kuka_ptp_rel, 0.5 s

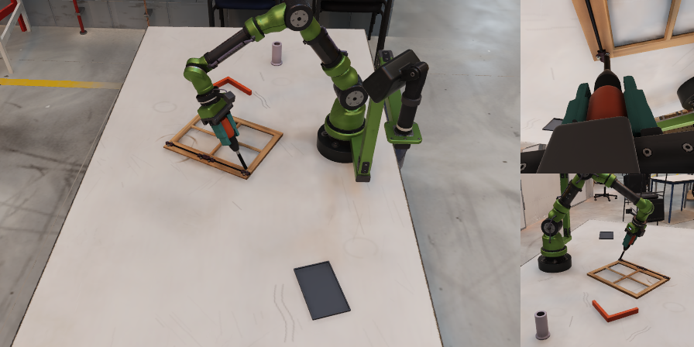R joints -11 29 -2 95 -12 94 2, 355 119 127, -40 20 -90, -46 -89 0, 37. Camera 219 1229 1043, 3 -72 -69, -100 -4 -1

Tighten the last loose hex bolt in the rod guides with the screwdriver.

PTP_REL {A1 -11.00, A2 -13.51, A3 -0.75, A4 12.12, A5 -1.36, A6 -18.99, A7 20.00}
GRIP(0.0)
